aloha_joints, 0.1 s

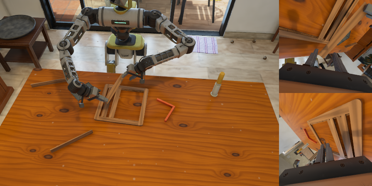R joints 78 22 -89 50 -48 70 25, 560 -46 114, -12 72 -68, -22 -69 -69, 5. L joints 77 49 -85 108 -68 62 -120, 390 69 150, -15 -62 -77, 23 -78 58, 48. Torso joints 375. Base. Camera 1367 229 1171, -64 -5 -77, -8 100 0
[1.351, 0.855, -1.484, 1.884, -1.189, 1.088, -2.089, 0.44, 1.357, 0.382, -1.552, 0.871, -0.846, 1.214, 0.430, 0.05, 0.375, 0.000, 0.000, 0.000]

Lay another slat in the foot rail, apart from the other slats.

[1.289, 0.840, -1.438, 1.868, -1.179, 1.069, -2.368, 0.44, 1.353, 0.327, -1.539, 0.792, -0.832, 1.266, 0.377, 0.00, 0.375, 0.000, 0.000, 0.000]
